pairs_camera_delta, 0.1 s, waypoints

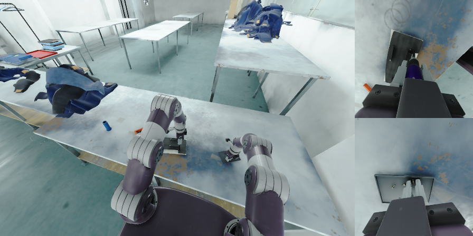R 397 317 919, 0 70 71, -91 29 -29, 12. L 17 161 863, 1 70 71, 5 71 -70, 37. Base. Camera 894, 0 -70 -71

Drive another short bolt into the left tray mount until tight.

R: position x=+0 y=-1 z=-1 rotation rx=+0.1 ry=-0.6 rz=-0.3 grip=-12 | L: position x=-1 y=+2 z=+0 grip=-37 | base forward=+0 left=-1 turn_left=+0.0
